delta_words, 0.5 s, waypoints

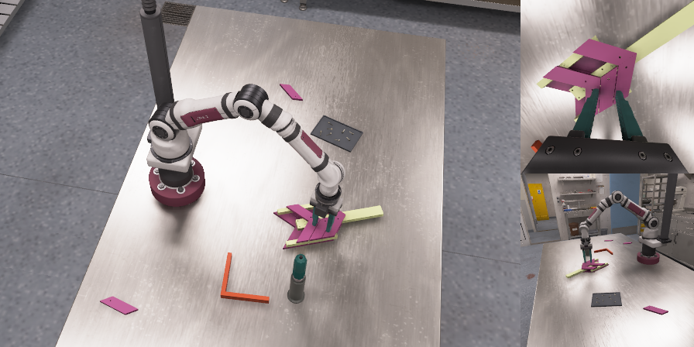R 194 1467 914, 0 100 0, 88 0 -47, 31. Camera 1514, 1 80 60, 100 -1 0

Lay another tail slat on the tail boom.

R left 2 up 6 away 5 tipaway 0 open 3
